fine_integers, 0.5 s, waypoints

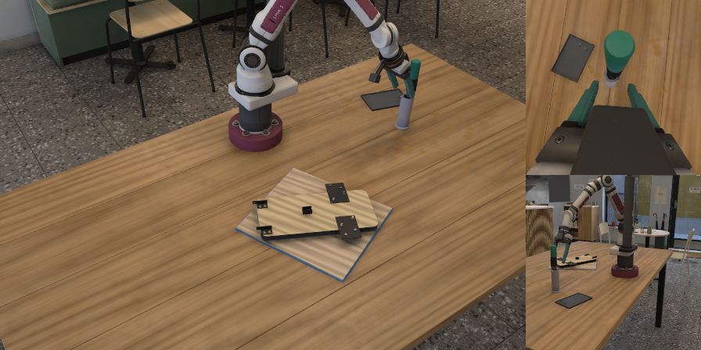R 227 387 155, -2 50 -87, 100 4 0, 55. Camera 1183 -754 1045, -63 42 -65, 55 83 0
22683,38742,15498,-18822,-19701,-5034,5456

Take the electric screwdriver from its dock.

22564,42874,14713,-18886,-19630,-5079,5456
